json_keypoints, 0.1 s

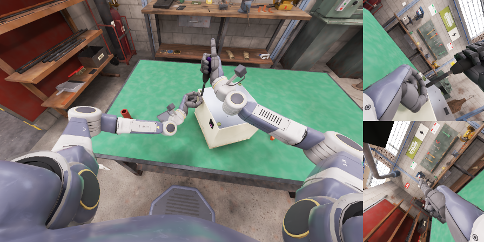R 588 16 1139, 35 93 15, 92 -37 14, 0, tips 65 95 80, 22 35 63, 6 31 58, -11 28 52, -28 41 70. L 567 -39 954, 38 -92 11, -92 -38 0, 0, tips 18 -40 106, 19 -53 107, 7 -45 66, -10 -42 58, -21 -41 53. Base. Camera 106 9 1381, 57 7 -82, 13 -99 0
{"right": {"points": [546.0, -95.4, 1120.5, 578.5, 19.3, 1137.5, 596.9, 11.9, 1140.3], "thumb": [65.2, 95.2, 79.7], "index": [21.8, 34.8, 63.4], "middle": [5.8, 31.0, 58.1], "ring": [-11.1, 27.6, 51.6], "little": [-28.0, 40.6, 69.9]}, "left": {"points": [520.7, 71.3, 941.2, 557.4, -42.7, 953.8, 575.9, -35.0, 953.8], "thumb": [17.6, -39.9, 105.9], "index": [19.0, -52.8, 107.5], "middle": [6.7, -44.5, 65.5], "ring": [-10.0, -41.7, 58.1], "little": [-21.5, -41.0, 53.2]}, "base": [0.0, 0.0, 0.000]}

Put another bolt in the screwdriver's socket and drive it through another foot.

{"right": {"points": [546.2, -95.6, 1119.8, 578.5, 19.1, 1137.3, 596.9, 11.7, 1140.1], "thumb": [64.5, 95.6, 79.3], "index": [21.8, 35.6, 61.5], "middle": [5.6, 32.9, 57.7], "ring": [-11.5, 28.9, 50.9], "little": [-28.0, 40.6, 68.4]}, "left": {"points": [520.8, 71.2, 942.0, 557.5, -42.8, 954.5, 576.0, -35.1, 954.5], "thumb": [18.6, -42.5, 105.7], "index": [20.1, -49.2, 105.3], "middle": [6.7, -44.6, 65.5], "ring": [-10.1, -41.8, 57.7], "little": [-21.2, -41.0, 53.3]}, "base": [0.0, 0.2, 0.000]}
